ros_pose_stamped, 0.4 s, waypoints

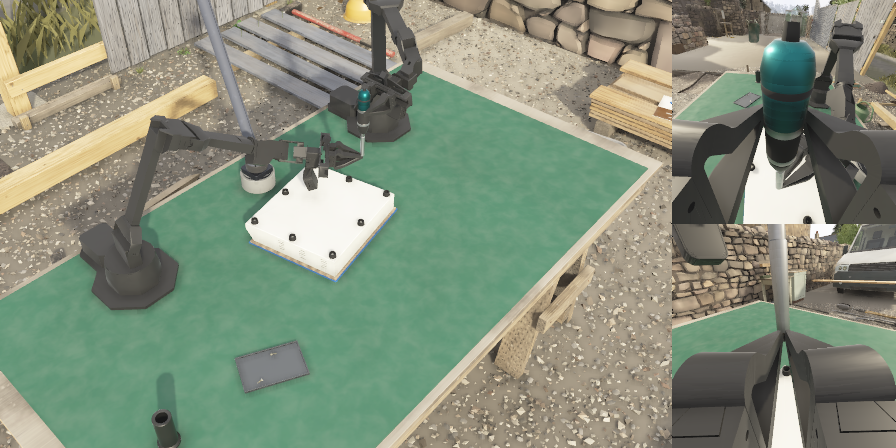R 300 103 190, 73 68 -10, 68 -73 0, 2. L 309 106 336, -2 -98 -22, -100 1 1, 31. Camera 1256 -977 1271, -51 53 -67, 73 69 -1
right_pose: {position: {x: 0.2997, y: 0.1034, z: 0.1901}, orientation: {x: -0.691, y: -0.270, z: -0.624, w: 0.245}}
right_gripper: {position: 0.0016}
left_pose: {position: {x: 0.3086, y: 0.1058, z: 0.3356}, orientation: {x: 0.550, y: -0.553, z: 0.436, w: 0.448}}
left_gripper: {position: 0.0306}

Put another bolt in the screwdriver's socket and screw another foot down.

right_pose: {position: {x: 0.2994, y: 0.1039, z: 0.1914}, orientation: {x: -0.688, y: -0.272, z: -0.627, w: 0.244}}
right_gripper: {position: 0.0168}
left_pose: {position: {x: 0.3085, y: 0.1061, z: 0.3336}, orientation: {x: 0.550, y: -0.557, z: 0.435, w: 0.445}}
left_gripper: {position: 0.0267}
